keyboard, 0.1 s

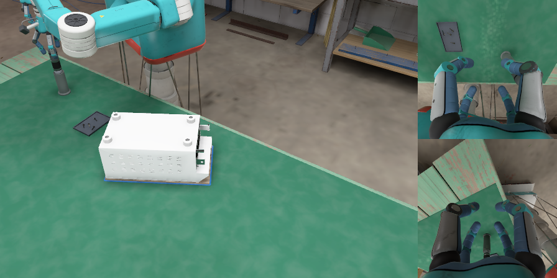R -703 659 1499, 0 100 0, 96 0 -27, 42, tips 0 -28 124, 27 0 123, 0 28 123, -27 0 123. L -516 621 1169, 1 100 0, -98 1 -20, 66, tips 0 40 123, 40 0 123, 0 -39 123, -39 0 123. Base. Camera 848, 0 66 75, 100 0 0

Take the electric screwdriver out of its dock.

L> a11 r1 w16 e6
